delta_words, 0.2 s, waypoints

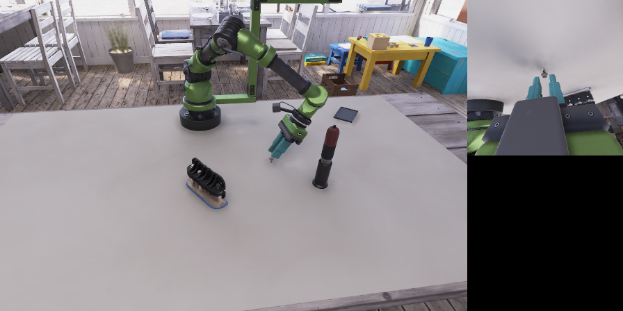R 144 560 778, -50 86 -10, 20 0 -98, 19. Camera 604, 1 60 80, 100 -1 0

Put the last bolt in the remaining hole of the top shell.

R right 2 down 1 away 1 tipaway 2 tipright 11
